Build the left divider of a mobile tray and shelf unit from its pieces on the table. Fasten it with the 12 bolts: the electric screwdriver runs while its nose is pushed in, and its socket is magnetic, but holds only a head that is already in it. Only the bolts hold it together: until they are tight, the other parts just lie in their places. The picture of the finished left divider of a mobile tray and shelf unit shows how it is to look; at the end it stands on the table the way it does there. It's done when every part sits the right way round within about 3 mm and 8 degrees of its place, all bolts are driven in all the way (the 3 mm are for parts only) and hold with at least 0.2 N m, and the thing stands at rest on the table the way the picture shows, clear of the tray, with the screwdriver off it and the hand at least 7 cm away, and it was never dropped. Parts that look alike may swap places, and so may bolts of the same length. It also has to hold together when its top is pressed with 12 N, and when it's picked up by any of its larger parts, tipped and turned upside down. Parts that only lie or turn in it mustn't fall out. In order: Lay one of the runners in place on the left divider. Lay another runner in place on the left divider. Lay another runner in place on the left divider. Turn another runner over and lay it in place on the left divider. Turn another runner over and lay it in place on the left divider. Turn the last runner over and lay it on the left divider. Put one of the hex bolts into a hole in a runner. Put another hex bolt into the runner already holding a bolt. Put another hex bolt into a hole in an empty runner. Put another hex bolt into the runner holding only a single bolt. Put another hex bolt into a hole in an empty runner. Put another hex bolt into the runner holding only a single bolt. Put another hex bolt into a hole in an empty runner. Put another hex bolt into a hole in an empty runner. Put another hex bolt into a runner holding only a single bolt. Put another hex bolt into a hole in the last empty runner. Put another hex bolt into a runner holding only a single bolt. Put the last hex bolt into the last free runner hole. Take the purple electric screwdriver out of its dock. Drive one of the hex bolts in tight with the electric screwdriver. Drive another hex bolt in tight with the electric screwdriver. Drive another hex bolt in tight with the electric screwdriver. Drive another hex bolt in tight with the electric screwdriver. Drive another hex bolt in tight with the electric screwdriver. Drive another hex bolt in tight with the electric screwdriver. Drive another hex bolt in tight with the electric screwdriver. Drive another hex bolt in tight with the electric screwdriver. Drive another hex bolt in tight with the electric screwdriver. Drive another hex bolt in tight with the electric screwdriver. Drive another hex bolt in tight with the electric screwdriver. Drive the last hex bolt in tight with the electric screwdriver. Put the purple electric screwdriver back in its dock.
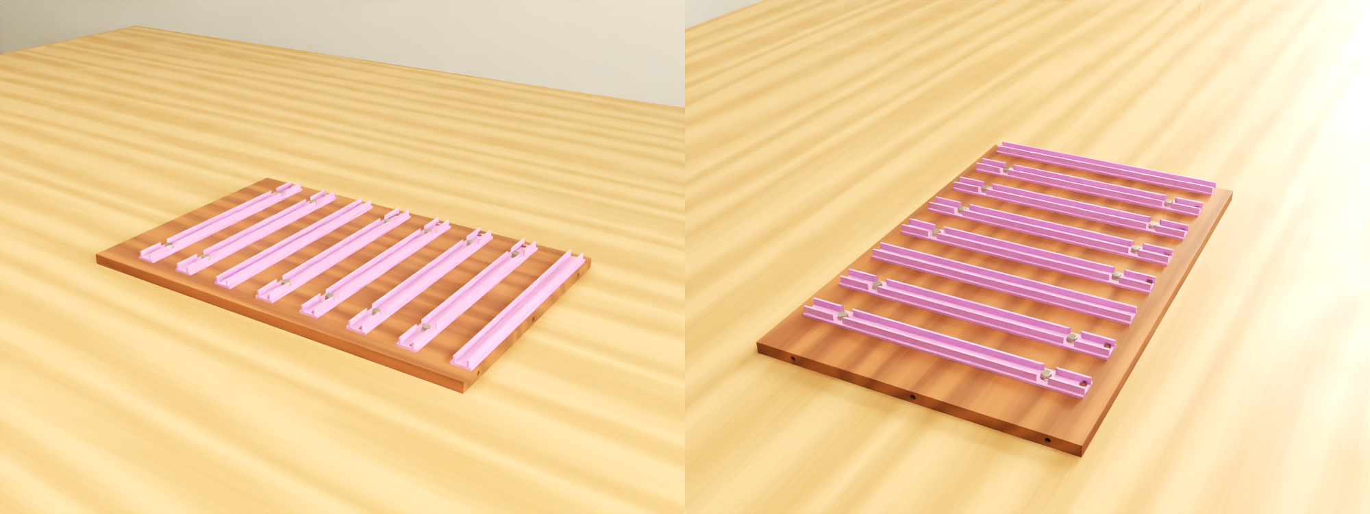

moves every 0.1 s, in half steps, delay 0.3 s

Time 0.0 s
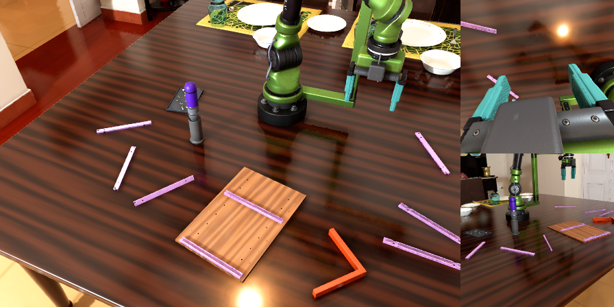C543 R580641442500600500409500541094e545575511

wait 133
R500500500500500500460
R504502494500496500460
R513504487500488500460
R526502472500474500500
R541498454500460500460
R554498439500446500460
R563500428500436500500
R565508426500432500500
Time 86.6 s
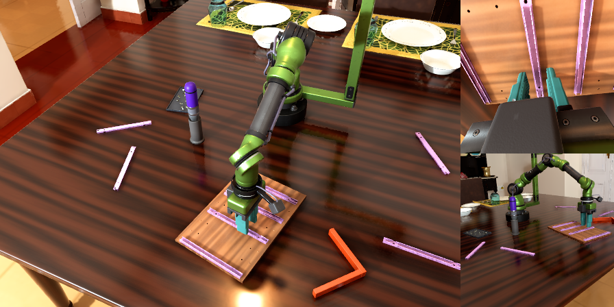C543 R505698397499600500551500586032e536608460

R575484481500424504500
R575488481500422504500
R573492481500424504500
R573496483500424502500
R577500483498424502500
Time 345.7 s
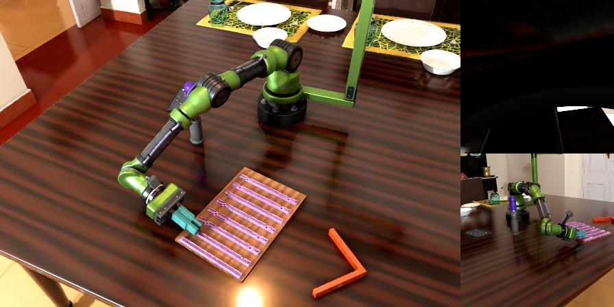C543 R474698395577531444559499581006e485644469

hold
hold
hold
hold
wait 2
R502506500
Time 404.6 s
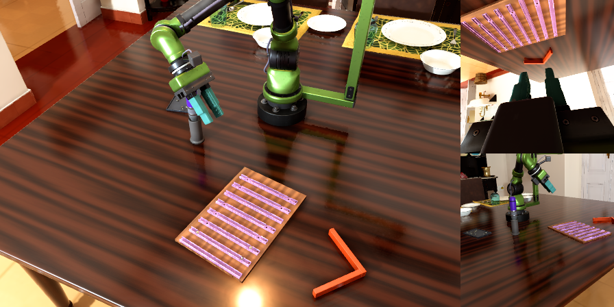C543 R485646442546577456569500572026e526580498

R464496596517506515500
R462500594517506515500
R460500594517506515500
R462498596517506515500
R464500598515506513500
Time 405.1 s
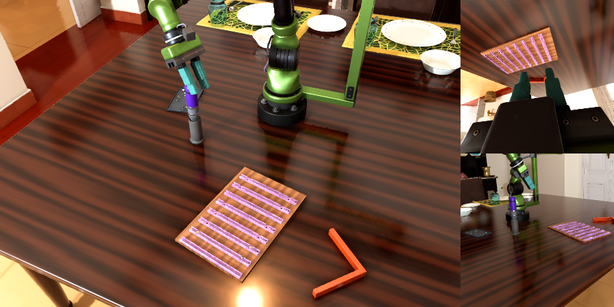C543 R475642467533588465573500568026e528576511

R464504600515504513500
R462508602517504513500
R462512600517506513500
R464520594517506513500
R467534586517506513500
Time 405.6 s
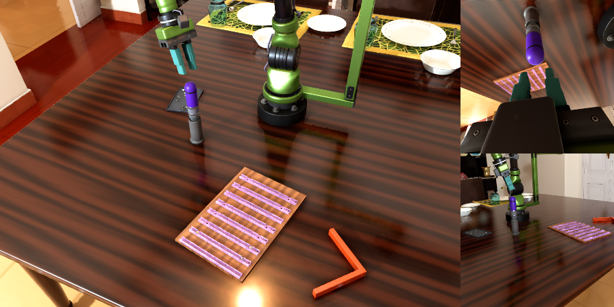C543 R465643493520595477576500564026e530574519

R467550580515506511500
R470564570513504509500
R472576562511504509500e463512454
R477584555511504509500
R479588549509504509500
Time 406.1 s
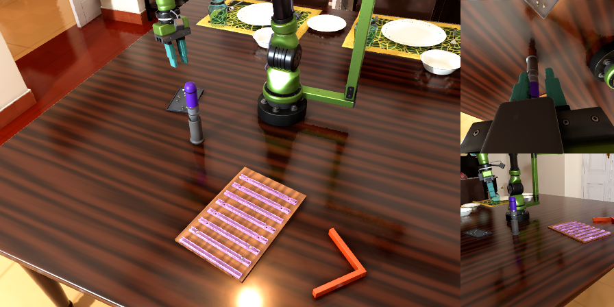C543 R456652517508599490580499560026e527575518

R481592545508502506500
R483596545508502506500
R485598543508502506500
R488596539508502506500
R490588533506502504500
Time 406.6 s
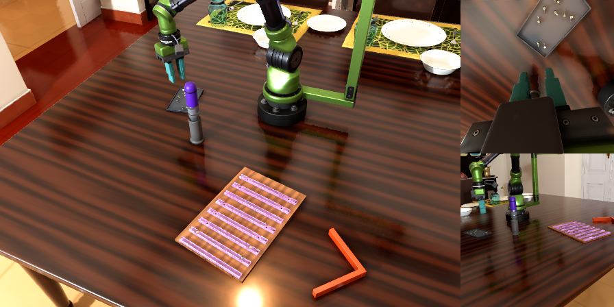C543 R450675531502600498582499558026e514580507

R490576527506502504500
R493558520
R495536512
R498518506
R498506502500500502500
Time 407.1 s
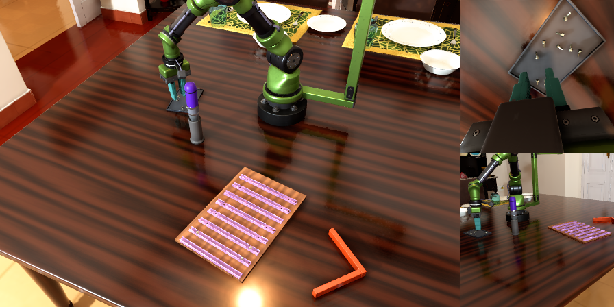C543 R447698540498600504583499556026e497589503

hold
hold
hold
hold
hold
hold
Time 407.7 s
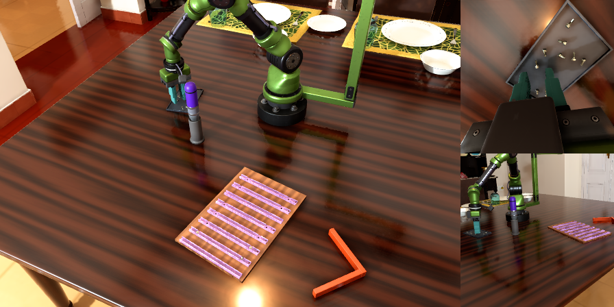C543 R447701541497600504583500556026e494591504

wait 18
R502504500500498500490
R504510500502492500500
R504514500502492500500
R502514498500496500500
R500512498
R500510502
R500508502
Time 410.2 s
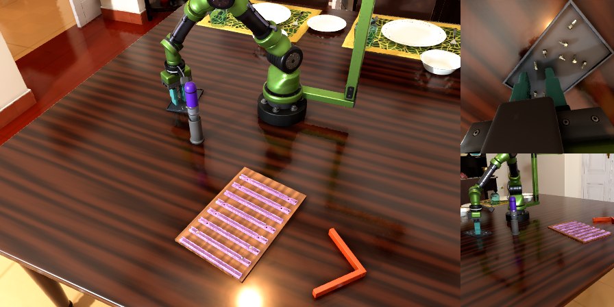C543 R447703541497600505580499560020e493592504

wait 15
R500502502
R500500502
R502500502500500500493
hold
R500500500
